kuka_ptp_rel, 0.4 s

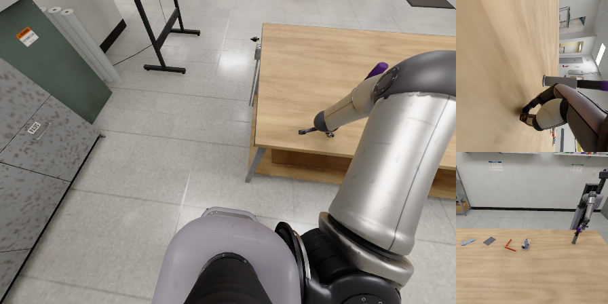R joints 125 13 -8 98 62 31 -79, 526 -377 15, -16 -54 -83, 96 -28 0, 2, tips 13 29 105, 13 49 106, 6 38 53, -8 36 47. Torso joints 676. Base. Head 8 64. Camera 112 7 567, 43 6 -90, 14 -99 0

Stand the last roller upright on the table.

PTP_REL {A1 6.04, A2 11.60, A3 0.12, A4 0.65, A5 -7.88, A6 -10.09, A7 3.50}
GRIP(0.0)
